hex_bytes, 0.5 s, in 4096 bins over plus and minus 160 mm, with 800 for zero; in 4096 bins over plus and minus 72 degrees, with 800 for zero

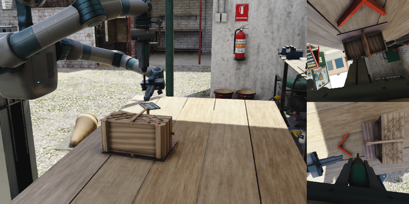R -48 219 1467, 0 100 0, -55 0 -83, 32. L -41 410 1572, -24 31 -92, 95 -12 -28, 2. Base. Camera 1329, 0 26 96, 100 2 0

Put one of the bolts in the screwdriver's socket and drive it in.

800800800800800800D2F6CA8A2B297F5713773FFF800800800
